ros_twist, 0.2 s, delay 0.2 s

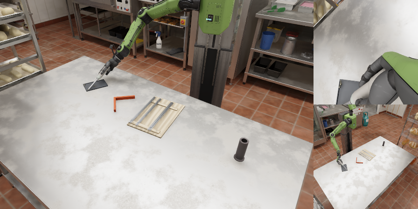R 326 -683 55, 91 -18 -38, -40 -65 -65, 21, tips 16 22 124, 24 57 125, 6 58 125, -11 44 56. Base. Camera 1529 183 845, -75 -29 -59, -35 94 0

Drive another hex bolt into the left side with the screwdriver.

twist: {linear: {x: 0.008, y: -0.002, z: 0.001}, angular: {x: -0.05, y: -0.01, z: 0.00}}
gripper: {position: 0.006}
thumb: {thumb_x: 0.000, thumb_y: 0.000, thumb_z: 0.000}
index: {index_x: 0.000, index_y: 0.000, index_z: 0.000}
middle: {middle_x: 0.000, middle_y: 0.000, middle_z: 0.000}
ring: {ring_x: 0.000, ring_y: 0.000, ring_z: 0.000}
cmd_vel: {linear: {x: 0.000, y: 0.000}, angular: {z: 0.00}}
